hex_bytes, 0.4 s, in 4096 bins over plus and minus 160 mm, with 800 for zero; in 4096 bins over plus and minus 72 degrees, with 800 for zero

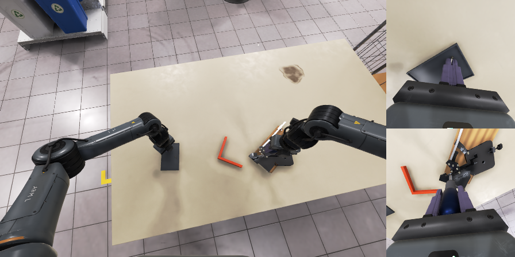R 347 685 163, 1 100 1, 97 0 -25, 35. L -137 849 209, 4 100 -3, 66 0 75, 2. Base. Head 0 69. Camera 864, 0 93 36, 100 0 0

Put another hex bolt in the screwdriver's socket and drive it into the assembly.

800800800800800800FFF80080575E7FC7F9805F44800800800800800
